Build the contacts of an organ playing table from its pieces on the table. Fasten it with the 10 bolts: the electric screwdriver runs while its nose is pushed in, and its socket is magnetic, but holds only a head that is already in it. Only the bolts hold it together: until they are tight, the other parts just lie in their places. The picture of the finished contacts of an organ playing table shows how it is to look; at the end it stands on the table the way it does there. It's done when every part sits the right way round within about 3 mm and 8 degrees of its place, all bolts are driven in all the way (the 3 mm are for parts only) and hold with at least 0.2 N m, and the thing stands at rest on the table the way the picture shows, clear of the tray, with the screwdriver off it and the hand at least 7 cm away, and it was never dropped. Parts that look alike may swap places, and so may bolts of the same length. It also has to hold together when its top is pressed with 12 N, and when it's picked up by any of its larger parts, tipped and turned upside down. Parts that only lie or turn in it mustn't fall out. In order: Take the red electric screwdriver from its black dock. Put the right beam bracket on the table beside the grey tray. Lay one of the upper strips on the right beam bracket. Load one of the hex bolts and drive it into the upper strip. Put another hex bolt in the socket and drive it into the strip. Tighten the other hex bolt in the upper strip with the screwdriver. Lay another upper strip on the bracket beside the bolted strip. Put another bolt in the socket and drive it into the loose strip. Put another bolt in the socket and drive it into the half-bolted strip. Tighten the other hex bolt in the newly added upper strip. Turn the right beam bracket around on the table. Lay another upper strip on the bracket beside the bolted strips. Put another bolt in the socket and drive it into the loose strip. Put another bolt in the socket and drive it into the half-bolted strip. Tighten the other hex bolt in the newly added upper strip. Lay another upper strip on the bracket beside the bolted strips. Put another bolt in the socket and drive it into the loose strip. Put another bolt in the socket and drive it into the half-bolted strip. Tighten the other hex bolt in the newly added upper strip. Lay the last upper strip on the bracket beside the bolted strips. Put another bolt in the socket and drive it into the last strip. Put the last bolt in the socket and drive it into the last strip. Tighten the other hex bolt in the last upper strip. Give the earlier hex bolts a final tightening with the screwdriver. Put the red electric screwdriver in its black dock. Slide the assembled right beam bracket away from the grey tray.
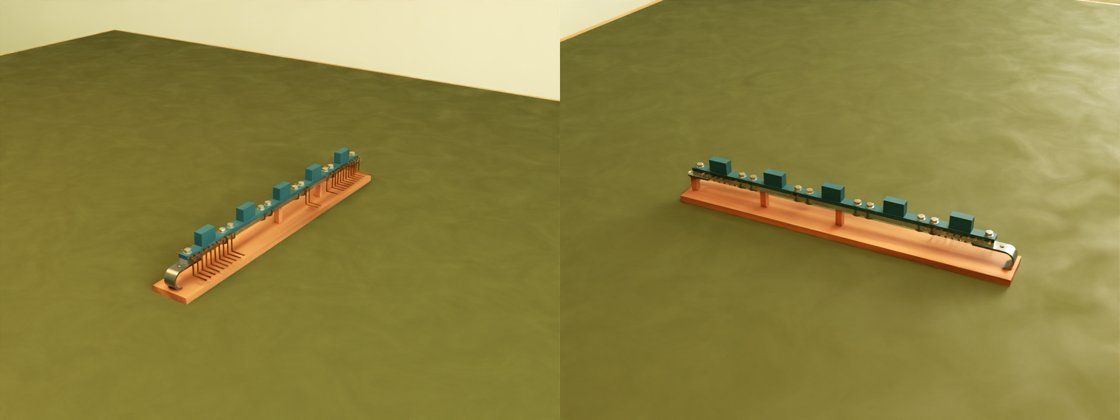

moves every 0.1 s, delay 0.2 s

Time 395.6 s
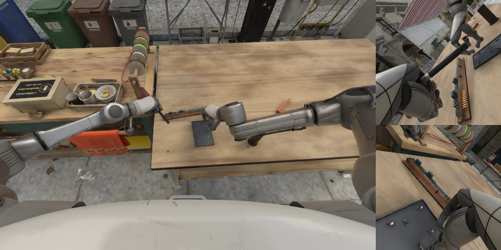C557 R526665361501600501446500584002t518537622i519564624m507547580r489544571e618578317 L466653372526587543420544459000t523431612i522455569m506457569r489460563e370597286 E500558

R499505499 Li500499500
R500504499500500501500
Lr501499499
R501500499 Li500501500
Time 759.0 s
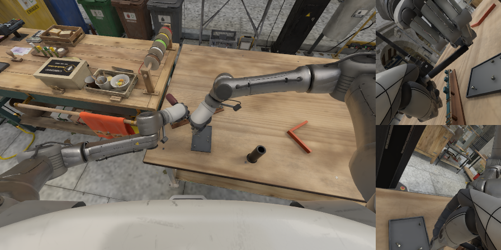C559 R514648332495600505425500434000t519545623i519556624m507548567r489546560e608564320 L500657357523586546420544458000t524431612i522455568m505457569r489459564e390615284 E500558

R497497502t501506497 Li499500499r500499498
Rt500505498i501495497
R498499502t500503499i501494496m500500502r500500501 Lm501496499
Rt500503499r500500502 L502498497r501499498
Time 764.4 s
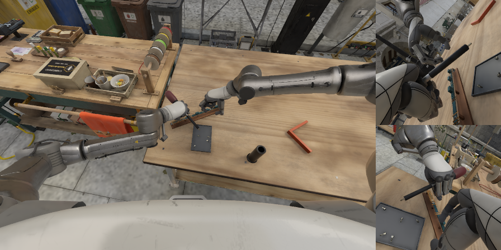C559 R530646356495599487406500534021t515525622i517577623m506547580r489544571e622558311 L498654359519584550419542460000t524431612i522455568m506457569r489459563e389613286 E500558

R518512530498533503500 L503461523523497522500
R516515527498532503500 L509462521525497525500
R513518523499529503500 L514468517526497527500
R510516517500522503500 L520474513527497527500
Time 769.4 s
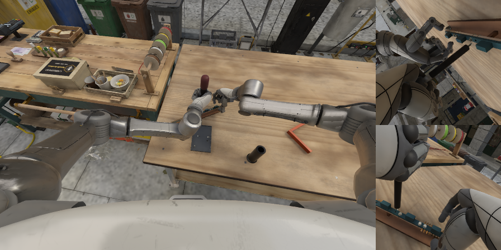C559 R541662377478597491458499591021t515525622i517577623m506547580r489544571e623586299 L511635383468503595406490468000t524431612i522455568m506457569r489459563e423607312 E500558

Li499501499
Lm499496499
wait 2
Lr499499498
hold
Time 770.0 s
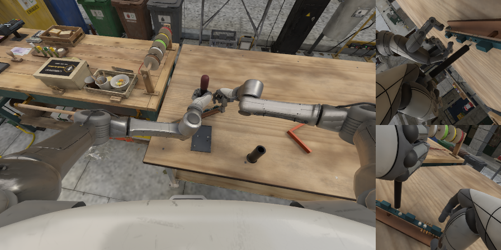C559 R541662377478597491458499591021t515525622i517577623m506547580r489544571e623586299 L511635383468503595406490468000t524431612i522455568m506457569r490459563e423607312 E500558

Li500500499
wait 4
Lr500498498
hold
hold
hold
Li500500499r501498498
hold
hold
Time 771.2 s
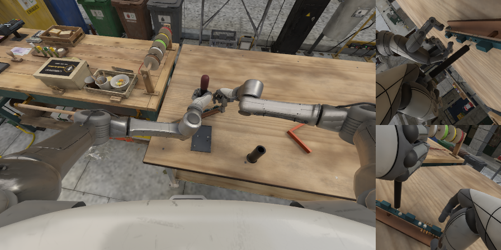C559 R541662377478597491458499591021t515525622i517577623m506547580r489544571e623586299 L511635383468503595406490468000t524431612i522455568m506457569r489459563e423607312 E500558

hold
hold
Lr499499498
hold
hold
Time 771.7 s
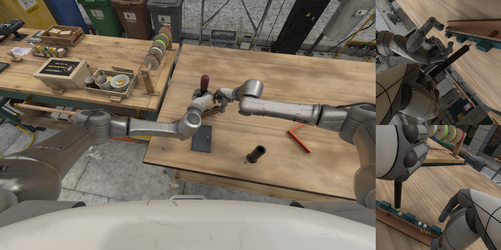C559 R541662377478597491458499591021t515525622i517577623m506547580r489544571e623586299 L511635383468503595406490468000t524431612i522455568m506457569r490459563e423607312 E500558

hold
hold
hold
hold
Lm501496499r500499499
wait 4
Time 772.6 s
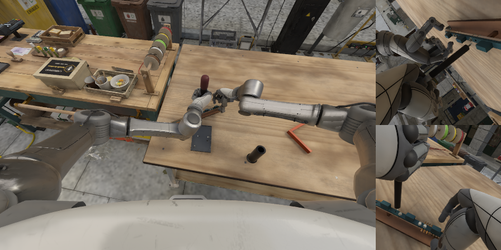C559 R541662377478597491458499591021t515525622i517577623m506547580r489544571e623586299 L511635383468503595406490468000t524431612i522455568m506457569r489460563e423607312 E500558

Lm499496499
hold
Lr500498498
hold
hold
hold
Li500501499
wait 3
L499499499
L499500499498500500500
L499501499
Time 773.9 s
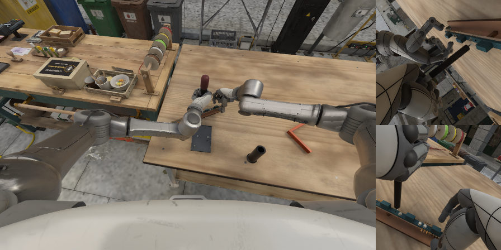C559 R541662377478597491458499591021t515525622i517577623m506547580r489544571e623586299 L511635383468503595406490468000t524431612i522455568m506457569r489459563e423607312 E500558

L499500499499499499500
L499500498499499499500
L499501497
hold
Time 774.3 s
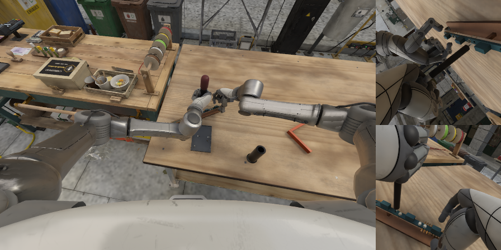C559 R541662377478597491458499591021t515525622i517577623m506547580r489544571e623586299 L511636383467505594406490467000t524431612i522455568m506457569r489459563e423607311 E500558

hold
hold
hold
Lr499499498
hold
Li500500499
hold
hold
Lr500499498
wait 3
Lr501499498
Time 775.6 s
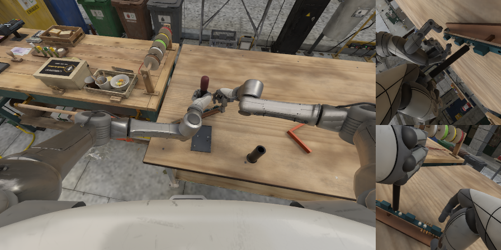C559 R541662377478597491458499591021t515525622i517577623m506547580r489544571e623586299 L511636383467505594406490467000t524431612i522455568m506457569r489459563e423608311 E500558

Lm501496498
hold
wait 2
Li499500499
Lm499495499r499498498
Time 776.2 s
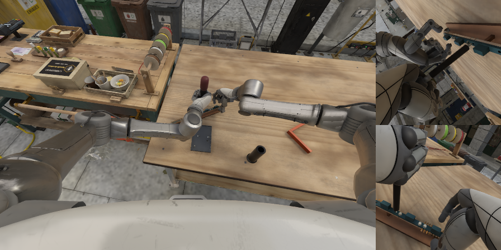C559 R541662377478597491458499591021t515525622i517577623m506547580r489544571e623586299 L511636383467505594406490467000t524431612i523455568m507457568r490460563e423608311 E500558

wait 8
Li500501499
hold
hold
Lr500498499
hold
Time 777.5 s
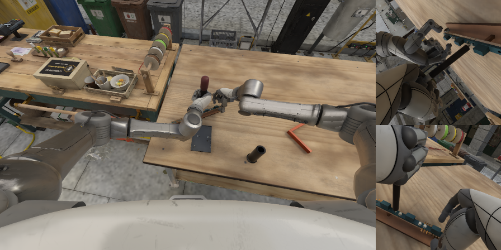C559 R541662377478597491458499591021t515525622i517577623m506547580r489544571e623586299 L511636383467505594406490467000t524431612i522455568m506457569r489459563e423608311 E500558

hold
hold
Lr500499498
hold
Li500500498m500496499
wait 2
Lr500499498
hold
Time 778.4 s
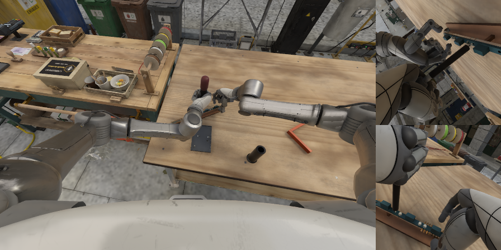C559 R541662377478597491458499591021t515525622i517577623m506547580r489544571e623586299 L511636383467505594406490467000t524431612i522455568m506457569r489459563e423608311 E500558

hold
hold
Li500500499
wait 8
Li500501499
hold
Lm500496498
hold
hold
hold
hold
Lm500496499
hold
hold
hold
hold
Li499500499r499498498
hold
hold
hold
hold
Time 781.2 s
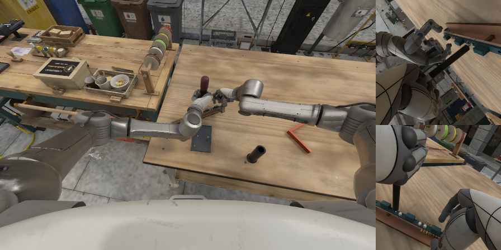C559 R541662377478597491458499591021t515525622i517577623m506547580r489544571e623586299 L511636383467505594406490467000t524431612i522455568m506457569r489459563e423608311 E500558

hold
hold
Li500500499r500499498
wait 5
Lr501499498
hold
Li500500499
hold
L498499499
L498499500499500500500
L498500500r499498499
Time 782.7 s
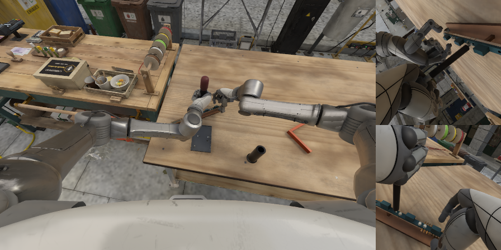C559 R541662377478597491458499591021t515525622i517577623m506547580r489544571e623586299 L511636383467505594406490467000t524431612i522455568m506457569r490460563e423608311 E500558

hold
hold
L499499499m499495500
L500500499
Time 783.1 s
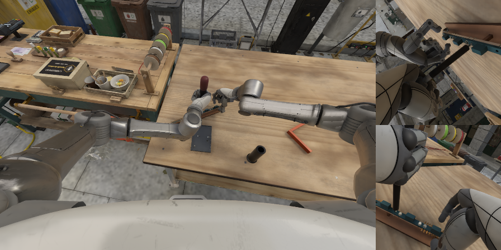C559 R541662377478597491458499591021t515525622i517577623m506547580r489544571e623586299 L511637383467505594406489467000t524431612i522455568m506457569r489459563e423608311 E500558

hold
Lm500496499r500499498
hold
Lr500499497
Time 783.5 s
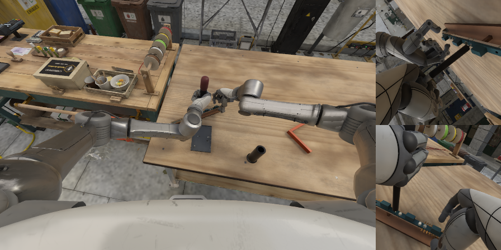C559 R541662377478597491458499591021t515525622i517577623m506547580r489544571e623587299 L511637383467505594406489467000t524431612i522455568m505456569r489459564e423608311 E500558

hold
hold
Lm500496498
hold
hold
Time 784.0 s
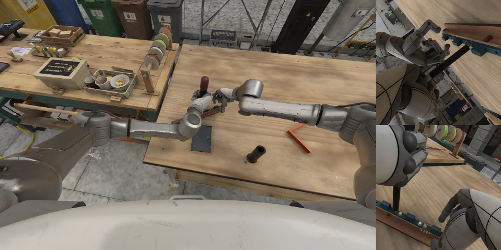C559 R541662377478597491458499591021t515525622i517577623m506547580r489544571e623586299 L511637383467505594406489467000t524431612i522455568m505456569r489459563e423608311 E500558

hold
Li501501499
hold
hold
Lm501496499
hold
Li499500499
hold
hold
Lm499496499
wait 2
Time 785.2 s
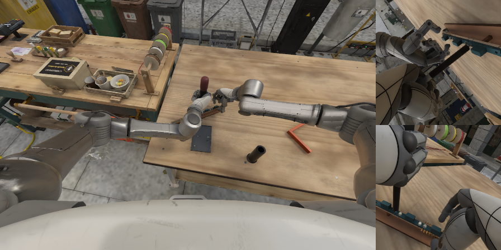C559 R541662377478597491458499591021t515525622i517577623m506547580r489544571e623586299 L511637383467505594406489467000t524431612i522455568m506457569r489459563e423608311 E500558

hold
Lr500498499
hold
hold
hold
hold
hold
Lr500499498
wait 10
Lm501496499
hold
Li499500498r499499498
hold
hold
L499499499m499496499
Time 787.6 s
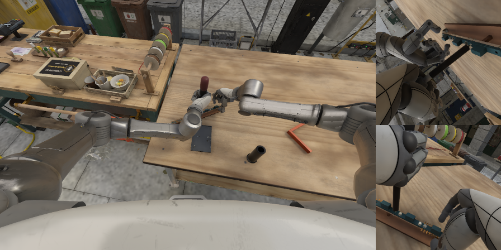C559 R541662377478597491458499591021t515525622i517577623m506547580r489544571e623586299 L511637383467505594406489467000t524431612i522455568m507457569r489459563e423608311 E500558

hold
L499500498i500501499
Lr500499498
L499500499
Lr501498497
L499500499
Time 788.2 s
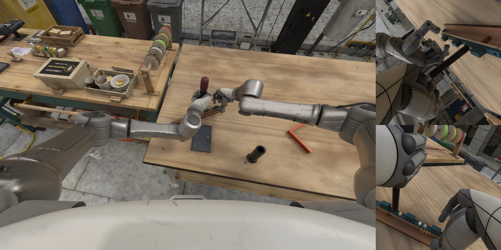C559 R541662377478597491458499591021t515525622i517577623m506547580r489544571e623587299 L511638383467505594406489467000t524431612i522455568m506457569r489459563e423608311 E500558

hold
L500500498i500500499
Lr500499498
L499500499
hold
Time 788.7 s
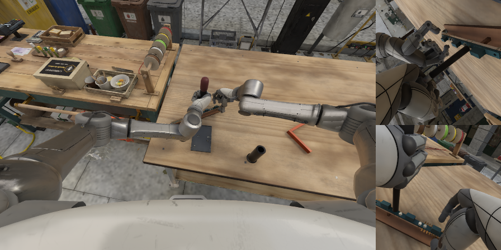C559 R541662377478597491458499591021t515525622i517577623m506547580r489544571e623587299 L511638383467506594406489467000t524431612i522455568m506457569r490459563e423608311 E500558

hold
hold
hold
hold
Lm501495499r499498499
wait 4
Lr500499498
Lm499496499
hold
hold
hold
Lm500496498
hold
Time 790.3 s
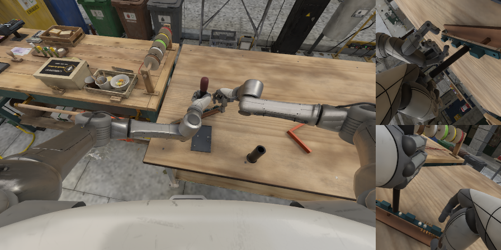C559 R541662377478597491458499591021t515525622i517577623m506547580r489544571e623587299 L511638383467506594406489467000t524431612i522455568m506457569r489459563e423608311 E500558

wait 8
Lr501499498
hold
Lm501495499
hold
hold
Lr499498498
hold
hold
Lm499496499
hold
hold
hold
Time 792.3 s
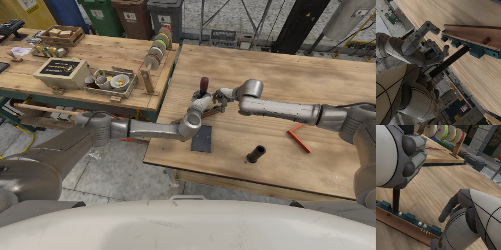C559 R541662377478597491458499591021t515525622i517577623m506547580r489544571e623587299 L511638383467506594406489467000t524431612i522455568m506457569r489459563e423608311 E500558

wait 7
L499500499
hold
L499501499
Lr500499498
L499501499
L499501499
L499501499
L499501499m501495499
hold
L499502499
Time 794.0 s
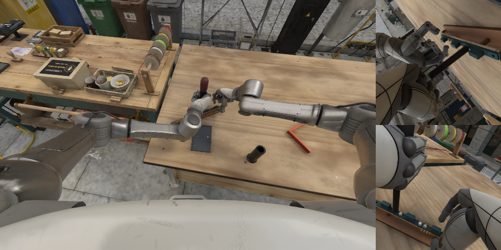C559 R541662377478597491458499591021t515525622i517577623m506547580r489544571e623587299 L511639383467507594406489467000t524431612i522455568m506457569r489459563e423608311 E500558

hold
hold
hold
L499502499e502498502
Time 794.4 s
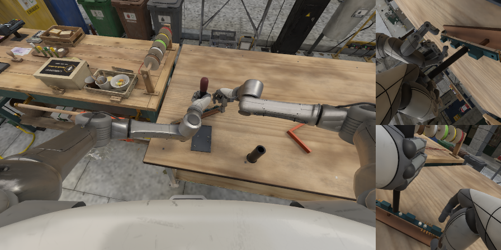C559 R541662377478597491458499591021t515525622i517577623m506547580r489544571e623587299 L511639383467507594406489467000t524431612i522455568m506457569r489459563e423609311 E500558

Lm500496499
hold
Lm499496499
Li500500498
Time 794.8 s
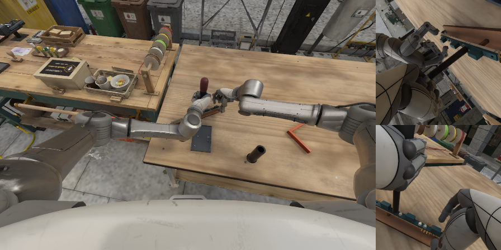C559 R541662377478597491458499591021t515525622i517577623m506547580r489544571e623587299 L511639383467507594406489468000t524431612i522455568m506457569r489459563e423608311 E500558

hold
hold
hold
hold
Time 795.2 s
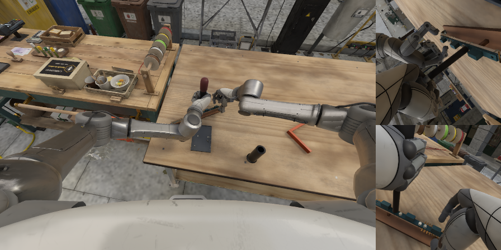C559 R541662377478597491458499591021t515525622i517577623m506547580r489544571e623587299 L511639383467507594406489467000t524431612i522455568m505457569r489459563e423608311 E500558

Li500500499
hold
L499500498
L499499498m501496499
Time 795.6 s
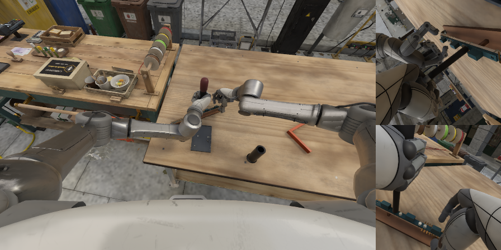C559 R541662377478597491458499591021t515525622i517577623m506547580r489544571e623587299 L511639383467507594406489467000t524431612i522455568m505457569r489459563e423608311 E500558

L499498499
hold
Lr501498499
hold
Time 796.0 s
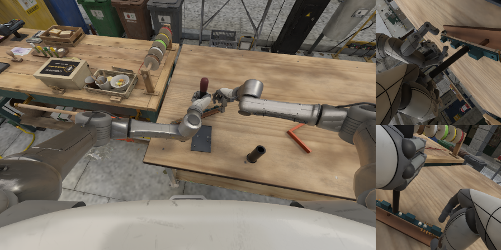C559 R541662377478597491458499591021t515525622i517577623m506547580r489544571e623587299 L511639383467507594406489467000t524431612i522455568m506457569r489459563e423608311 E500558

hold
hold
hold
Lm499496499r499499498
hold
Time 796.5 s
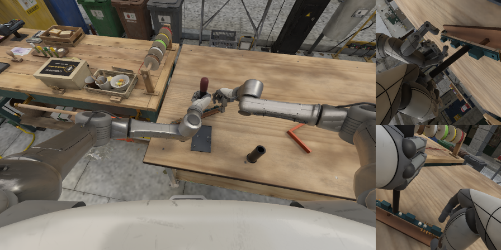C559 R541662377478597491458499591021t515525622i517577623m506547580r489544571e623587299 L511639383467506594406489467000t524431612i522455568m506457569r489459563e423608311 E500558

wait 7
Lm501496499
hold
hold
hold
hold
Lr500499497
hold
Li499501499
Lm499496499
hold
Lr500498498
hold
Li500500499
hold
Lm500495499
Lr500498499
hold
hold
Li500500499
hold
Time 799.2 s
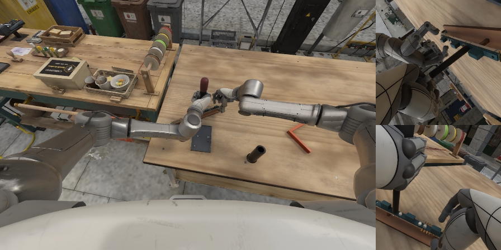C559 R541662377478597491458499591021t515525622i517577623m506547580r489544571e623587299 L511639383467506594406489467000t524431612i522455568m506457569r489459563e423608311 E500558

Lm501496498
hold
Lr499499498
hold
hold
Lr500499497
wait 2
Lm499495499
Li501501499
hold
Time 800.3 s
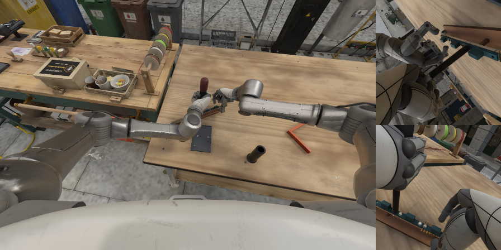C559 R541662377478597491458499591021t515525622i517577623m506547580r489544571e623587299 L511639383467506594406489467000t524431612i522455568m506457568r489460563e423608311 E500558

L498500499501500499500
L496500498502500497500r500498498
L493500496503500494500
L491501495505500491500i499500499
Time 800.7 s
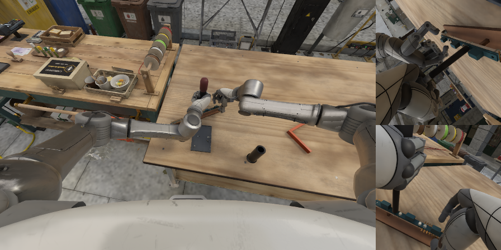C559 R541662377478597491458499591021t515525622i517577623m506547580r489544571e623587299 L511639383467506594406491467000t524431612i523455568m506457569r489460563e423608311 E500558

L489501495506500489500
L487502494506500488500r500499499
L487503494506500487500
L487503495506500488500m501495499
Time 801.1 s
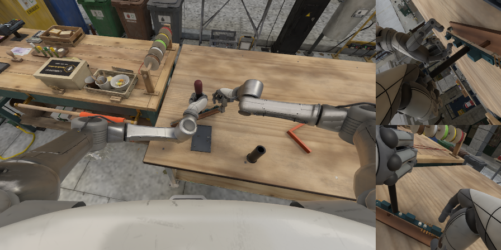C559 R541662377478597491458499591021t515525622i517577623m506547580r489544571e623587299 L508639381468505594406506467000t524431612i522455568m505457569r489459563e420611308 E500558

L488503495506500488500e496504495
L489504495506499489500
L491503496505500491500
L494502497503500494500
